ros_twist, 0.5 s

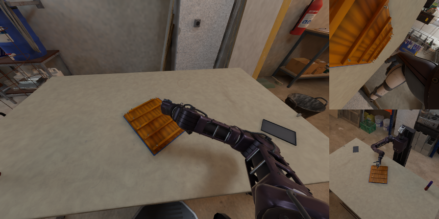R 533 -79 134, 87 -35 -34, 26 93 -27, 65, tips 13 -11 103, 16 89 104, 4 46 91, -9 36 80, -17 31 65. Base. Head -5 45. Camera 131 -9 516, 70 -6 -71, -9 -100 0

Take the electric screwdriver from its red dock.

twist: {linear: {x: 0.000, y: 0.000, z: 0.000}, angular: {x: 0.00, y: 0.00, z: 0.00}}
gripper: {position: 0.081}
thumb: {thumb_x: 0.000, thumb_y: 0.000, thumb_z: 0.000}
index: {index_x: 0.000, index_y: 0.000, index_z: 0.000}
middle: {middle_x: 0.000, middle_y: 0.034, middle_z: 0.001}
ring: {ring_x: 0.000, ring_y: 0.061, ring_z: 0.004}
little: {little_x: -0.009, little_y: 0.087, little_z: 0.003}
cmd_vel: {linear: {x: 0.000, y: 0.000}, angular: {z: 0.000}}
head: {pan: 0.00, tilt: 0.00}
